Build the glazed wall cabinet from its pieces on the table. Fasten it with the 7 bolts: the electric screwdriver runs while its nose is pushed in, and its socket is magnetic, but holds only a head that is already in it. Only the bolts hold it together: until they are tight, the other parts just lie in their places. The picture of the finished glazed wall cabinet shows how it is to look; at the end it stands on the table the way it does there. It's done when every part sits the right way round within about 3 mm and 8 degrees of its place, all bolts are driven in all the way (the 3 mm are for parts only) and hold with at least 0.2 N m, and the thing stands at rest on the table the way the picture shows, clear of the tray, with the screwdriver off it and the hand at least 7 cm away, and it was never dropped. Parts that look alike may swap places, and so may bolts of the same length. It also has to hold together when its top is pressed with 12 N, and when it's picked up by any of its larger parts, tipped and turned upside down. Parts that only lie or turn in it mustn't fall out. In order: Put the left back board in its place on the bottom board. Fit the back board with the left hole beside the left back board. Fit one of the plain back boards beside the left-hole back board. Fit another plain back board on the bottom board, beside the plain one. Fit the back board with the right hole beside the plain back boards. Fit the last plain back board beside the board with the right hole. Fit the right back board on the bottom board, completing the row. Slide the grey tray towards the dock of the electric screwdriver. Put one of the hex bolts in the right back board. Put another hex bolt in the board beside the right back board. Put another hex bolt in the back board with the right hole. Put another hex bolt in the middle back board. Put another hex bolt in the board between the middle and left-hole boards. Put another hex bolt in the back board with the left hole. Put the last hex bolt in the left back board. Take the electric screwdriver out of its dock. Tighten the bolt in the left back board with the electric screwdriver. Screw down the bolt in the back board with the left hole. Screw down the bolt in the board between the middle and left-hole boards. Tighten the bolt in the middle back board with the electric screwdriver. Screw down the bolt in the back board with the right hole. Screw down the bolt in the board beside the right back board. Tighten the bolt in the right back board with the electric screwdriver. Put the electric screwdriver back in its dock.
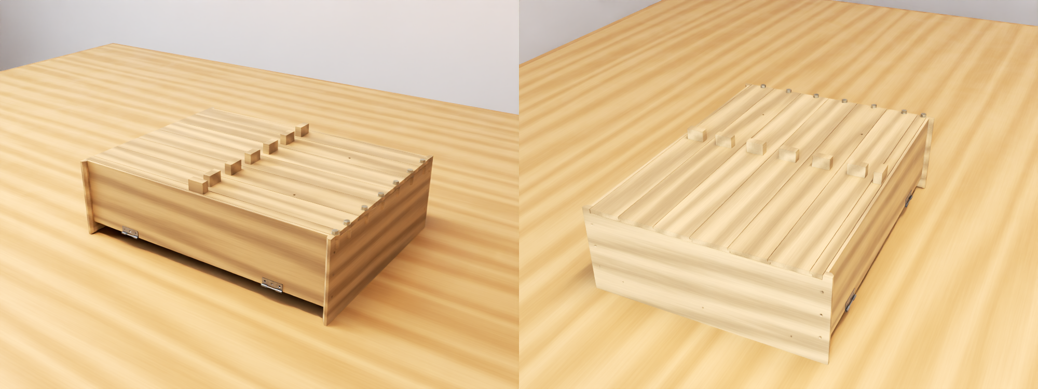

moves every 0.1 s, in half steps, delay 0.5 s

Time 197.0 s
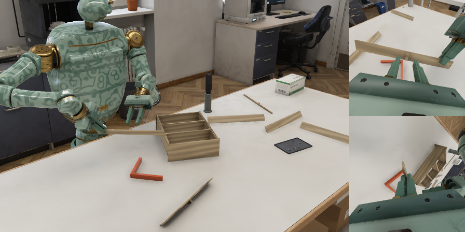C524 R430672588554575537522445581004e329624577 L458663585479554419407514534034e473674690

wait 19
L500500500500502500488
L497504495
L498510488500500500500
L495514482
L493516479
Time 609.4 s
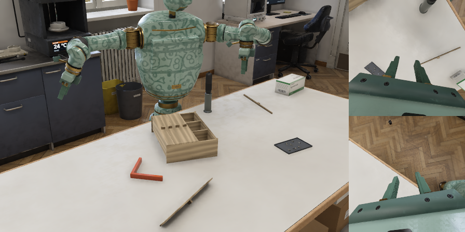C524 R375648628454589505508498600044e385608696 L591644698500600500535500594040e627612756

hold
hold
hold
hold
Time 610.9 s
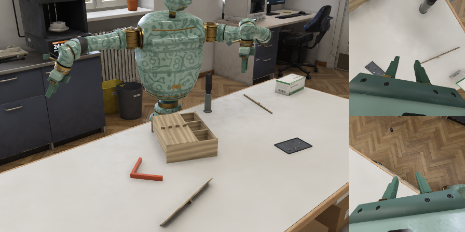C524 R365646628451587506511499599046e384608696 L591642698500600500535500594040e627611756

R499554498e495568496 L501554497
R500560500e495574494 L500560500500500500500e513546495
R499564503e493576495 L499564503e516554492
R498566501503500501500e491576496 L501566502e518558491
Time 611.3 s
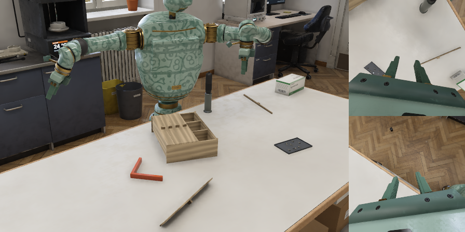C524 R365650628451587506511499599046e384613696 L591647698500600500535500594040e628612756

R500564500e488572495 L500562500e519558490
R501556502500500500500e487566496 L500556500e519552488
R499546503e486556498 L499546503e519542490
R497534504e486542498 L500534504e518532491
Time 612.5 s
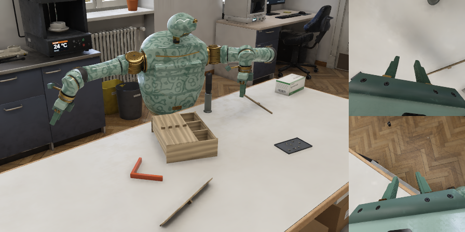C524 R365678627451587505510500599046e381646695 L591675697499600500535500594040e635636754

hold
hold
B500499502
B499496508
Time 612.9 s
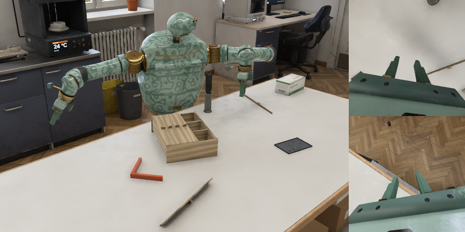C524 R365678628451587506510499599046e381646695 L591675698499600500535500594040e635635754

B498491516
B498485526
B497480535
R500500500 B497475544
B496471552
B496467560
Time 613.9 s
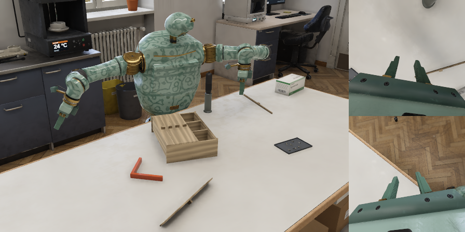C524 R374678613451587500499499600046e383646682 L591675707499600500524500597040e629636768

B495454581
B495453583
B495453583
B495454582
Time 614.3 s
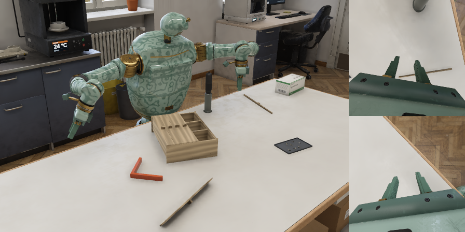C524 R398678586452587490478499597046e394646652 L590675726499600500503500600040e610636796

B495456579
B496458575
B496460571
B495463566
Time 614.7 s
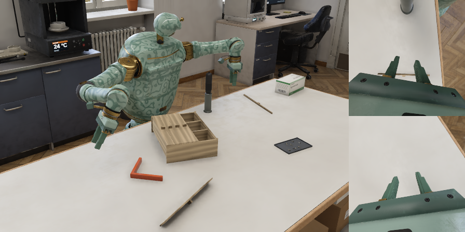C524 R426678567456587480458499591046e406646633 L584675743499600499481500598040e592636814

B495467559
B496471552
B497475544
B497480536
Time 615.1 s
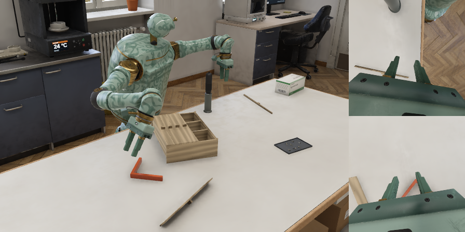C524 R462678552462587470437499578046e426646611 L574675761500600499459501591040e565636831

B498485527
B499491517
B499496507
hold
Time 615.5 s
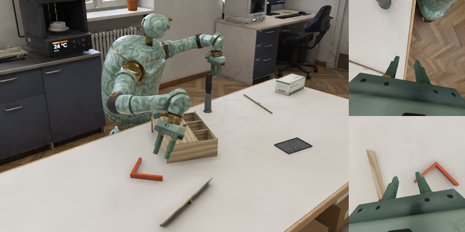C524 R491678547468587463425499566046e445646599 L563675772500600499443501582040e542636840

hold
hold
hold
hold
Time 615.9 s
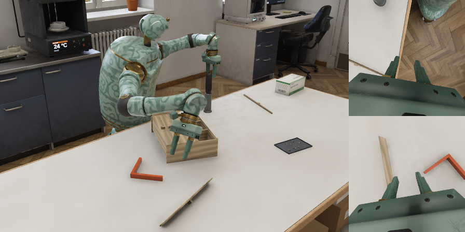C524 R505678546471587461419499559046e454646594 L558675777500600499437500577040e531636843

hold
hold
hold
hold
hold
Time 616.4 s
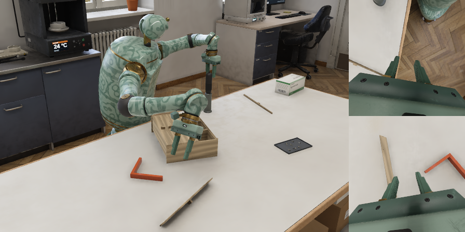C524 R505678546471587461419499559046e454646594 L557675777500600499436500577040e531636843

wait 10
R511498499
R527494495
R549492490
R565492486
R574492486
R577492487
R566492493
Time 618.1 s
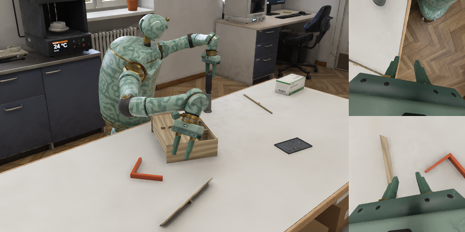C524 R506678546471587461419499559046e455646594 L557675777500600499436500577040e531636843

R551494498497500499500
R530496498
hold
R502498499
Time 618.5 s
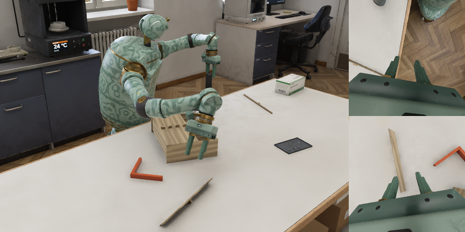C524 R520677543471588462419499559046e472649597 L557675777500600499436500577040e531636843

hold
hold
hold
hold
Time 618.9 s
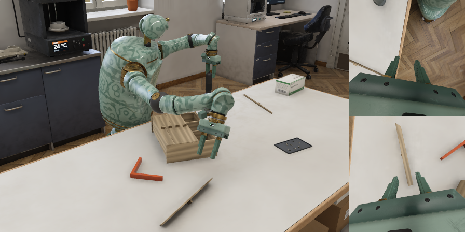C524 R530676542471587461419499559046e487646603 L557675777500600499436500577040e531636843

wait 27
R497512499
R497530499
R498552496
R499572498
R500584500
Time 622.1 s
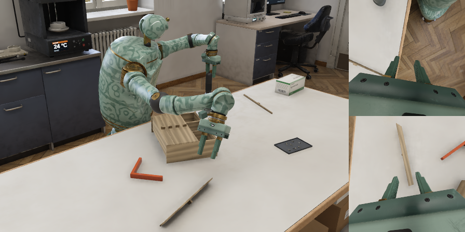C524 R530676542471587461419500559046e487646603 L557675777500600499436500577040e531636843

R500586500
R500576500
R498564501
R497548499
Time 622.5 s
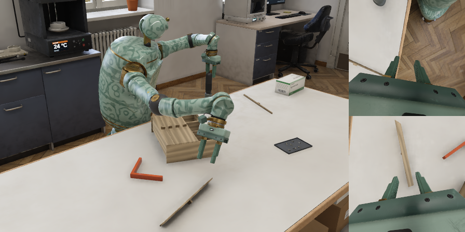C524 R529684541471587461419500559046e486651603 L557675777500600499436500577040e531636843

R500536500
R500518500
R501506502
hold
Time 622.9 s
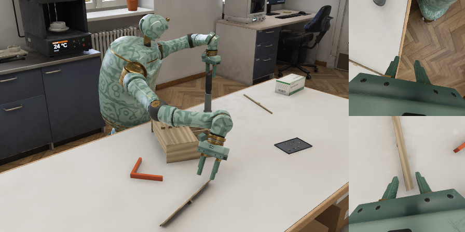C524 R530700541471587461419499559046e485656604 L557675777500600499436500577040e531636843

hold
hold
hold
hold
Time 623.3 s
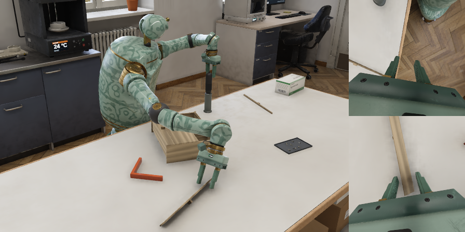C524 R530708541471587461419500559046e486659605 L557675777500600499436500577040e531636843

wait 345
R497498499500500500460
R497498499500500500460
R498500501500500500460
hold
R500498500 L499498498
R500486500 L501494493498498501500
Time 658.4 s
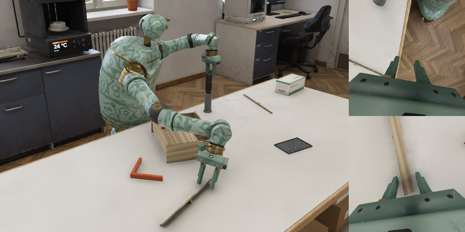C524 R530708541471587461419500559046e485659605 L557675777500600499436500577040e531636843

R498470501 L503488485496496505500
R498448505500498500500 L503482476494492505500
R500432513502494499500 L501476468490490507500
R503432537503484494500e456484476 L501472459489488508500
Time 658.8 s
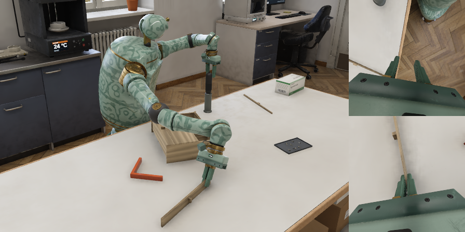C524 R529708541471587461420500559004e485659604 L557675777500600499436500577040e531636843

R504440563507476492500 L503468453488488511503
R501450583511470490500 L504464451486486512500
R503458593512466489500 L504462448484484513495
R504460597512464489500 L504462444484484513500
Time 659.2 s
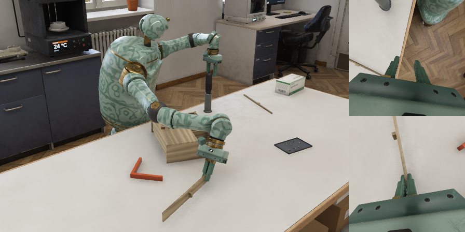C524 R530700542472587461419500558004e484657603 L558672773497600496433501574040e532634841

R504460597512464489500 L504460439484484513500
R503460596512466489500 L504460439484484513500
R503458596512466489500 L505460441484484513500
R504456597511464487500 L508460442483484511500
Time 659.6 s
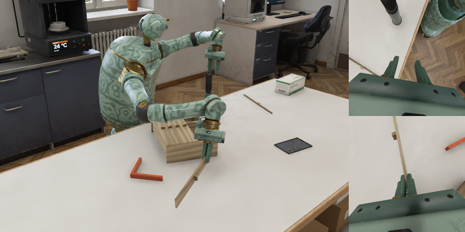C524 R531688556486591460409504542004e472655598 L559665763489598486426501567043e536631835

R504456597511464487500 L509458443483484511500
R504458597510464488500 L509460443486484512503
R504458599512464489500 L508460442484484513500
R504460599512464489500 L508460442484484513495
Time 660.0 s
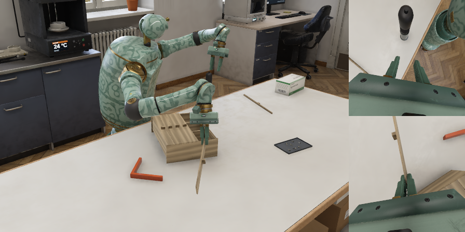C524 R532680577503594465402510517004e461650595 L560657750482595473418501558038e540628828

R504460599511464487500 L509460443484484513494
R504458599511464487500 L509460443484482513500
R504456599511464487500 L507458444483482511500
R503456600510464488500 L507458444483484511500
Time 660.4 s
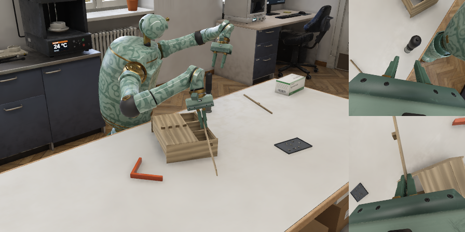C524 R533671597520595474402518492004e457647594 L562648737477589461412498548041e543626820

R504454602510464488500 L505458445484484513500
R504454602511464487500 L508458446484484513500
R505456601511464487500 L510458445483484511503
R504454602511464487500 L507460444483484511500e508510464
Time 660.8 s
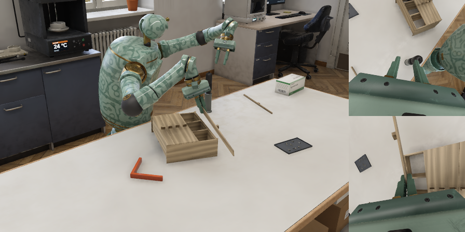C524 R534662618533594488409528469004e458645594 L564640725474581448407494537035e546624812

R500452604511464487500 L504464446486484512497
R499452602511462487500 L502474447488486511500
R499454602511462487500 L499484446489488508500
R500454604511464487500e578498536 L496500450491492505500
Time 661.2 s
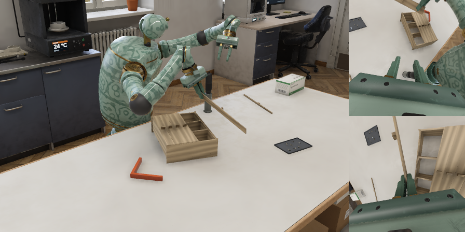C524 R535653639542591504423538449004e467645596 L566631713473573437404489527035e547623805

R500454604511464487500 L494512458
R498460596510466488500 L491518466498498501500
R496464583510470488500 L490518472
R497470567509476491500 L491516478
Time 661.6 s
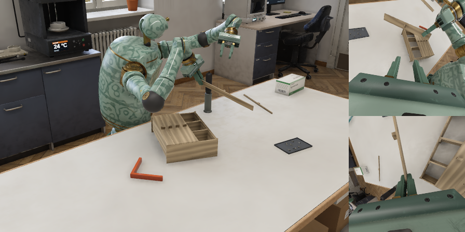C524 R535642663547585525446550432004e483643601 L567624700475563426403482517034e548624796

R498478548506482495500e537504532 L494510485
R498488526 L496504493
hold
R498498501501500497500
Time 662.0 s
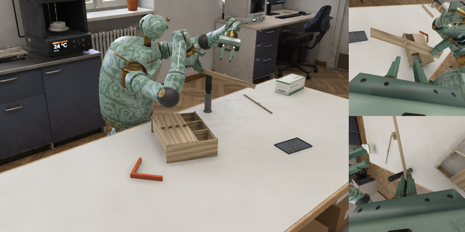C524 R535634683545579541467558425004e498642610 L565628692476561425403481516034e549626791

hold
hold
hold
hold
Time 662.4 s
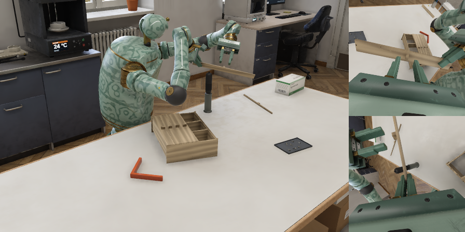C524 R535631689544577547475560424004e503642614 L565629690476561425403481516034e549627790

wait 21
L497500499500500500488
L496504493
L493510486
L492514480
L491516478
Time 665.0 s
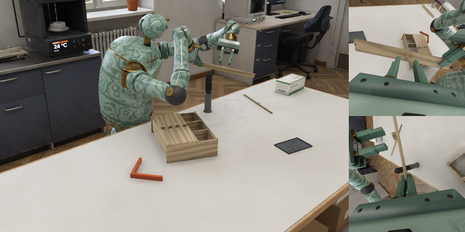C524 R535631689544576547475561425004e503642614 L565629690476561425403481516034e549627790

L493514481
L494512485
L497508490
hold
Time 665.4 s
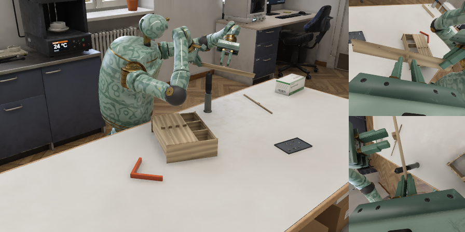C524 R535631689544576547475561425004e503642614 L564631688476561425403481516022e549627789

hold
L498498501499500498478
L498498501
hold
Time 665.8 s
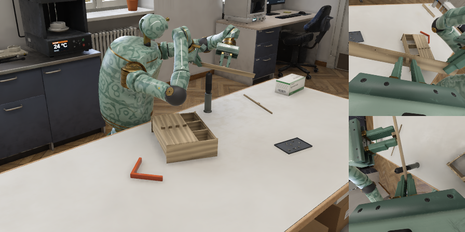C524 R535631689544576547475561425004e503642614 L563634684476561425403481516022e550629786

hold
hold
hold
hold
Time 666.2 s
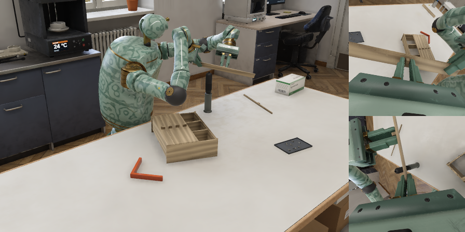C524 R535631689544576547475561425004e503642614 L563634684476561425403482516007e550629786

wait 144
R498498501500500500522
hold
hold
hold
hold
hold
R495496498
R492488493
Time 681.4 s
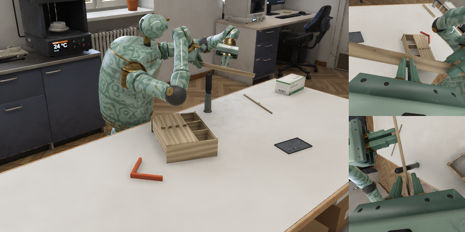C524 R535631689544576547475561425026e503642614 L563634684476561425403482516007e550629786

R486476487
R483466480
R476456476
R472450472
R475456477 L497502499504496503500
R487468489 L495506498509492509500
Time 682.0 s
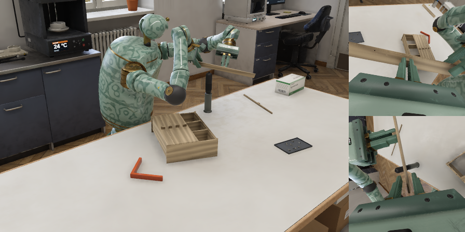C524 R533629688544576547475561425026e501640613 L563634684476561425403482516007e550629787

R498470501498498501505 L491514496516486517500
R503464505 L488520495523478526500
R503452505499498503500 L487526493526472529500
R502440504496498502500e510450519 L487528493527472526500
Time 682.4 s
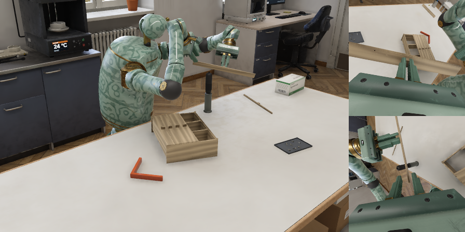C524 R528620682544576547475561425026e496632609 L563635684476562425403481515007e550629786

R503438505 L488526495523476522500e494474485
R504440507498498501500 L492522497518480518500
R502444508498498501503 L489518497517480516500
R501462506 L488536495524474519500e498500479
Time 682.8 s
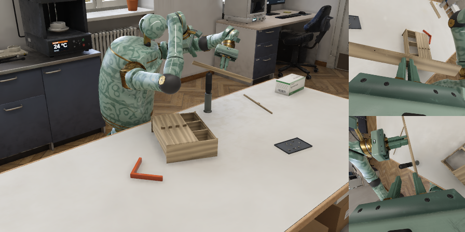C524 R529612683543577547476560424031e497625611 L561639683476569431407464496007e549625784

R507474505e490472507 L495538494526470520500
R507482505500500500500 L493538495525468518500
R504492507 L489530497521470514500
R506510511 L492526497517474511500
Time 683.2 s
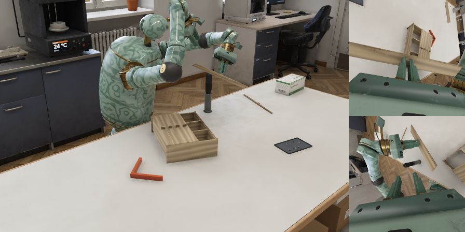C524 R529599684541579546476558422032e498614616 L558644682476575439415453475007e548621781

R507520510 L496526497520472512500
R505520506500500500505 L496530497523462513500
R502522504 L495534498526454511500e493494479
R500528504502502499497 L496534500527448508500
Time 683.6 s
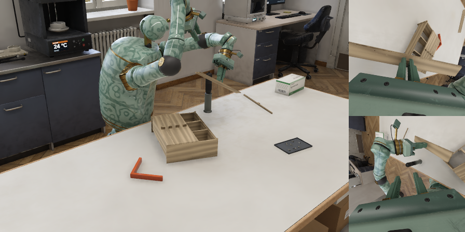C524 R531595685540579546476558422034e496610617 L558652680478582447429449451007e547620778

R505538504 L497534499527444508500
R505550504 L500528500526442507500
R503560505502500499500 L498526501526442507500
R503566505 L497528504525442505500e481488463
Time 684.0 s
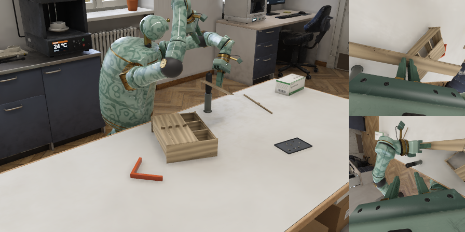C524 R532600687541579546476557422039e499613617 L556659680484589457453455424007e545617773

R505568504502502499500e500556487 L497528504527442504500e486504460
R506566503502502499505 L498526505527442504500e488518456
R500554504503502496503 L495518503524444503500e487520457
R497554504 L492526502523448501500e488526455
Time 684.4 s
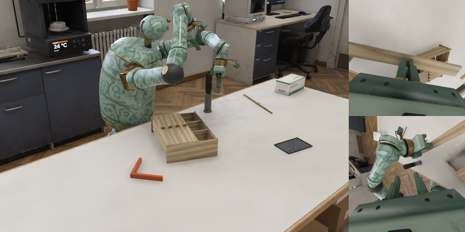C524 R533609687541578546475558423036e500619615 L556666680493595469487468406007e542614768

R501542502 L498522501519456501500
R502532504500500500500 L496516502514468502500e490518472
R500516504 L496504502508480503500
hold
